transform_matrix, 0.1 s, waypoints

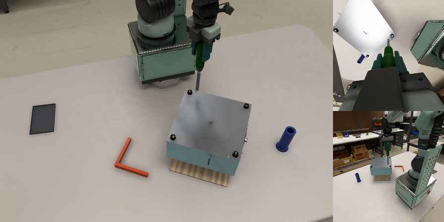R 326 36 394, 1 1 -100, -89 -45 -1, 34. Camera 1046 -285 1085, -60 17 -78, 27 96 0
matrix: 0.454 -0.891 0.007 0.326 -0.891 -0.454 0.006 0.036 -0.002 -0.009 -1.000 0.394; gripper: 0.034

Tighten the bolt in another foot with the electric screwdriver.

matrix: 0.457 -0.889 -0.004 0.324 -0.889 -0.457 0.000 0.033 -0.002 0.004 -1.000 0.393; gripper: 0.000
